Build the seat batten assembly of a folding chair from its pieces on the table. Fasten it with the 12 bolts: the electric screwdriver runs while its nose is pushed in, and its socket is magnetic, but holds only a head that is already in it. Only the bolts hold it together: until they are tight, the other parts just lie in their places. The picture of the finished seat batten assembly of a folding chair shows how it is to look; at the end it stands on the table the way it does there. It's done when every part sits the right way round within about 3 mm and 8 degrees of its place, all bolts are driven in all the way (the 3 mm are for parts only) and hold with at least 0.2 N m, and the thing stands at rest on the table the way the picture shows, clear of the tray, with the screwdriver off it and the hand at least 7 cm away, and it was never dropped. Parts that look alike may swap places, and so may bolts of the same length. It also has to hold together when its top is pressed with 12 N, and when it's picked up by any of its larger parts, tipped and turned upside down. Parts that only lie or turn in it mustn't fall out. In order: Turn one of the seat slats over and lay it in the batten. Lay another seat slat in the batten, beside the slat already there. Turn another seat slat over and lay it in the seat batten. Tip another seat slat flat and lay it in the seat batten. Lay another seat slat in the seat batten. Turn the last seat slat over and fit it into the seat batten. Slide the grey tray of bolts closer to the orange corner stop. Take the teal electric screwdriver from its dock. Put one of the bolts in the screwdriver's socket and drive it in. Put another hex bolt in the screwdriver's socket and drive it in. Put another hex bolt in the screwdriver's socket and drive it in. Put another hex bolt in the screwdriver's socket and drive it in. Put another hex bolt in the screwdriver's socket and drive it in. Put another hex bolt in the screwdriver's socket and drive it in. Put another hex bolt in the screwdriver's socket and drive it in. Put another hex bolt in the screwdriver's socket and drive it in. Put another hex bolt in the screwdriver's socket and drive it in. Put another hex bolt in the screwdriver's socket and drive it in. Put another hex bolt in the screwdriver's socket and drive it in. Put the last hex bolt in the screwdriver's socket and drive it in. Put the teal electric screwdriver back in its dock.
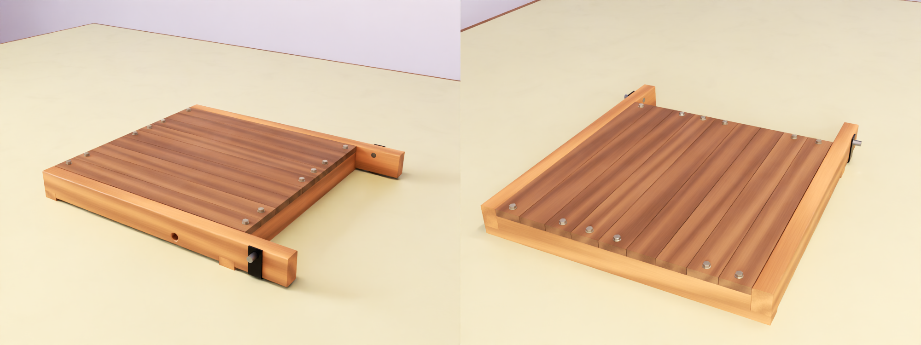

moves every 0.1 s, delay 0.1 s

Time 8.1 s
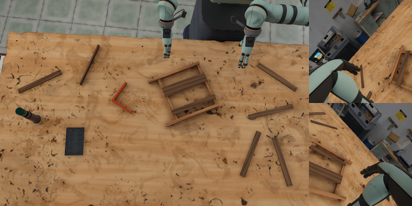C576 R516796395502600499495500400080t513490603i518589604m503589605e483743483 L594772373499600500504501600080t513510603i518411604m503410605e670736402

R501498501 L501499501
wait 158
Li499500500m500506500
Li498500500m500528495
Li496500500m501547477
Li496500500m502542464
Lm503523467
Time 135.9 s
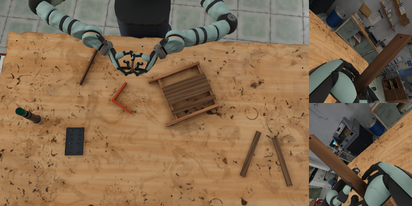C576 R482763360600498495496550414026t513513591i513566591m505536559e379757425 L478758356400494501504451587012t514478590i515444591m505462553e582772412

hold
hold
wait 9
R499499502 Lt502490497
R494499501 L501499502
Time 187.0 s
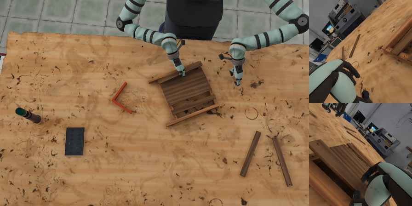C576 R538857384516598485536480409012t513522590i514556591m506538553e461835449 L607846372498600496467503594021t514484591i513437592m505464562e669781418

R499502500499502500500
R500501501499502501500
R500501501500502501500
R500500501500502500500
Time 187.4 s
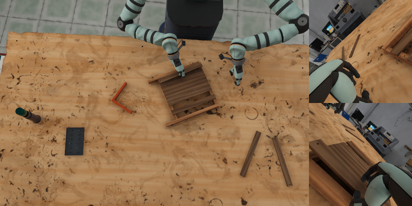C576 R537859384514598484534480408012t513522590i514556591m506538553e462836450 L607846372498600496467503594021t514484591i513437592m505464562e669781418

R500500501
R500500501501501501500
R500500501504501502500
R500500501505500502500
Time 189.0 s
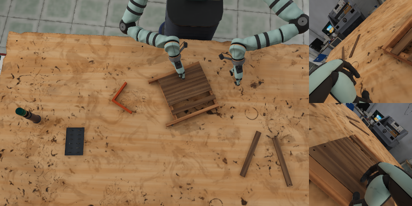C576 R537860384509600497533494406016t513519591i514560591m506537557e465835445 L607846372498600496467503594021t514484591i513437592m505464562e669781418

Ri500502500m500500504
Ri500502500m500500503
hold
R500497501m500500501
R501492502
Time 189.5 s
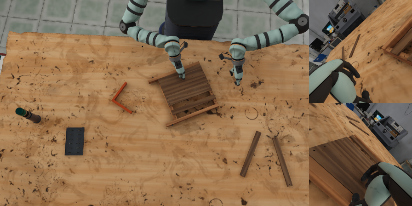C576 R537860384509600497533494406020t513517591i514562591m506537562e465835445 L607846372498600496467503594021t514484591i513437592m505464562e669781418

R503485503
R510475505
R515469507
R515472507
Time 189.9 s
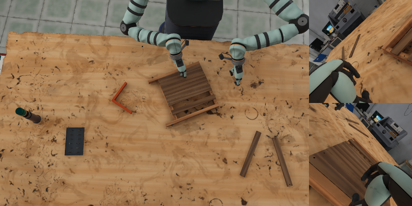C576 R540852386509600497533494406020t513517591i514562591m506537562e469834440 L607846372498600496467503594021t514484591i513437592m505464562e669781418

R512480505
R506489503
hold
hold
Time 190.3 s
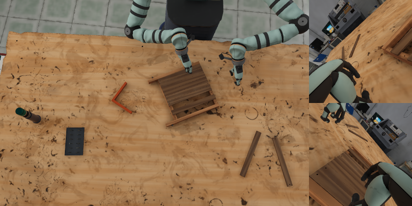C576 R545845387509600497533494406020t513517591i514562591m506537562e472834437 L608846372498600496467503594021t514484591i513437592m505464562e669781418

R500499501
hold
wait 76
R499498501 L500498501
R496495498 L500493502500501500500
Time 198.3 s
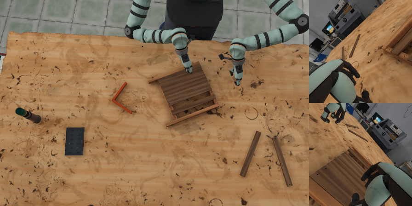C576 R545845387509600497533494406020t513517591i514562591m506537562e472834437 L607846372498600496467503594021t514484591i513437592m505464562e669781418

R493491494500501500500 L500487503500503500500
R488485489500502501500 L501478504500505500500
R482479483500502501500 L503470506501507500500
R476474479500503501500 L504460508501510499500
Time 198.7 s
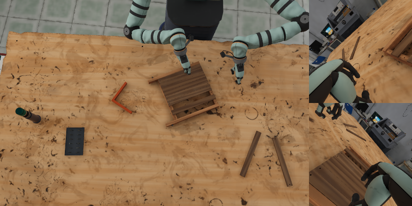C576 R541841383508600497531495405020t513517591i514562591m506537562e470830434 L608839374498600496472503596021t514484591i513437592m505464562e672775421

R471469479500503501500 L505453508500512499500
R469465482501503501500 L505451509501512500500
R469463486501504501500 L506451510501513500500
R468463493500504502500 L507451510501513500500
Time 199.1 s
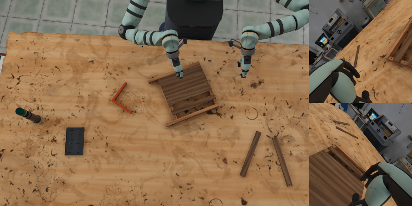C576 R526825374507600498526496403020t513517591i514562591m506537562e463819429 L611816377498600497493503600021t514484591i513437592m505464562e679763431

R466463500500503502500e479474497 L508451511501512500500
R467462505501503501500 L509452514501512499500
R468462509501504501500 L509455516501512499500
R469464515501504501500 L509462516501511500500
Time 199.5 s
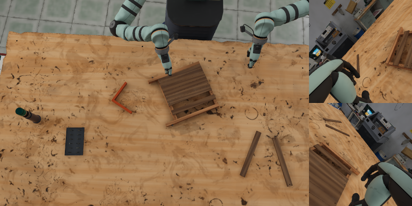C576 R513811375505600498522497402020t513517591i514562591m506537562e452806429 L615798382499600498509502600021t514484591i513437592m505464562e684754444

R470465522501504501500e473467512 L508470514501509500500
R471467527501504502500 L507480511501506500500
R474470529502503502500 L505488509501503500500
R478474527502503501500 L502494505
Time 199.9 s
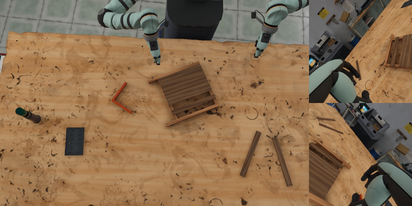C576 R500796384503600498516498401020t513517591i514562591m506537562e439790437 L618787388499600499521501598021t514484591i513437592m505464562e686751452

R481478524 L500497502
R487485517501502501500e490486515
R492491511
hold
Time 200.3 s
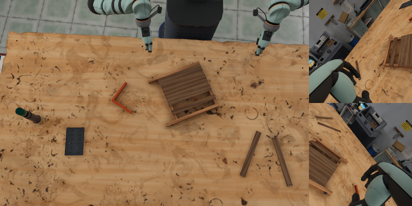C576 R493788393502600499513499401020t513517591i514562591m506537562e434782444 L618786388499600499521501598021t514484591i513437592m505464562e686750452

R499499502
hold
hold
hold
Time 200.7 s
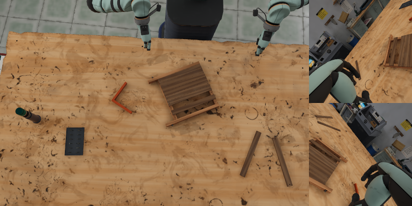C576 R492788394502600500513500401020t513517591i514562591m506537562e433782445 L618787388499600500521501598021t514484591i513437592m505464562e686750452

hold
L500498501500501500500
L500499501
R500501500e496493504 L500502501
R500508499e491484511 L500508501e500512496
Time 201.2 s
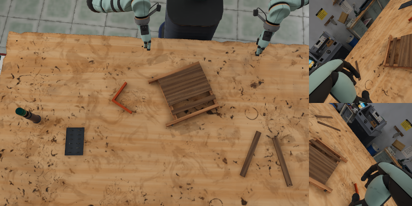C576 R493788394502600500513500401020t513517591i514562591m506537562e433781446 L618787388499600500522501598021t514484591i513437592m505464562e686751452

R500515499501500499500e491485514 L500514500e501520494
R500519500e493492513 L500520500501500500500e501526493
R500524500e494500510 L500525500e501531493
R500528500500500500500 L500529500e501536494
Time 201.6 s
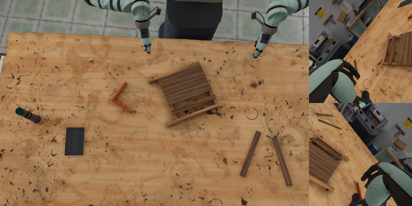C576 R493796393502600501512501401020t513517591i514562591m506537562e429777451 L618795388499600501522499598021t514484591i513437592m505464562e687762449

R500530500e498514505 L500531500e501539495
R500532501e499515507 L500531501e500540496
R500531502e500519507 L500531502e498540497
R500529502e503521508 L500529501e497538499
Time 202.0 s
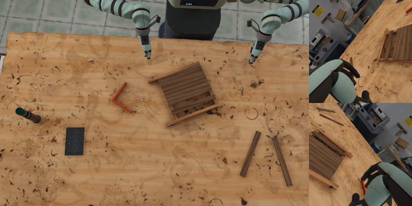C576 R493811393502600501512501401020t513517591i514562591m506537562e428784453 L618810387499600501522500598021t514484591i513437592m505464562e688778447

R500525502e506518511 L500525501e495534503
R500520502e510511517 L500520502e493529506
R500514503e515502524 L500514503e492522510
R500508503500500500500e520496528 L501507504499500500500e490514515
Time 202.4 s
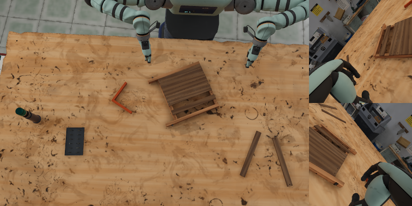C576 R493822393502600501512500401020t513517591i514562591m506537562e429785459 L618822388499600500522500598021t514484591i513437592m505464562e688789447

R500501504499500500500e521495528 L500500504499500500500e489502519
Re516499520 L499486505e488488521
R500497503e511505509 Le488482520
R499500502e510509505 Le488487514
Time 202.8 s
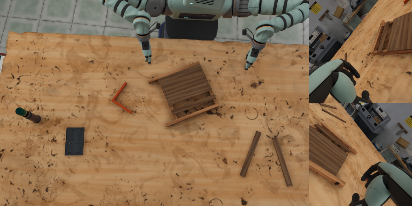C576 R493823394502600499513499401020t513517591i514562591m506537562e433780465 L619825389499600500521500598021t514484591i513437592m505464562e688791449

Re509512504 Le488492510
Re508513504 Le490497508
Re509512505 Le491501508
Re509512505 Le491503508
